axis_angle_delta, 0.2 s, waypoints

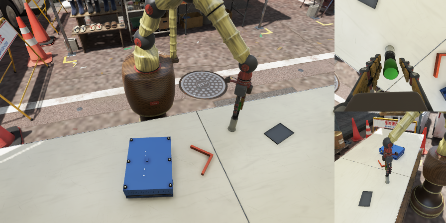R 505 424 168, 3 0 -100, 73 -68 2, 50. Base. Camera 1221 -98 961, -70 13 -70, 22 98 -4

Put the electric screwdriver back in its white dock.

position: -0.1 0.0 6.1
base: 0.0 -0.1 0.0
